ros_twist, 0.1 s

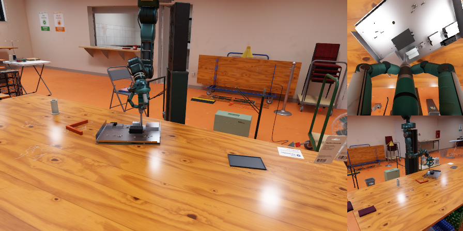R 145 363 129, -1 2 -100, 36 -93 -2, 24, tips 0 -20 136, 18 11 136, -16 10 136. Base. Camera 199 1485 494, -19 -92 -34, -98 19 5

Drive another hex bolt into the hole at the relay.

twist: {linear: {x: 0.000, y: 0.000, z: 0.000}, angular: {x: 0.00, y: 0.00, z: 0.00}}
gripper: {position: 0.009}
thumb: {thumb_x: 0.000, thumb_y: 0.000, thumb_z: 0.000}
index: {index_x: 0.000, index_y: 0.000, index_z: 0.000}
middle: {middle_x: 0.000, middle_y: 0.000, middle_z: 0.000}
cmd_vel: {linear: {x: 0.000, y: 0.000}, angular: {z: 0.00}}
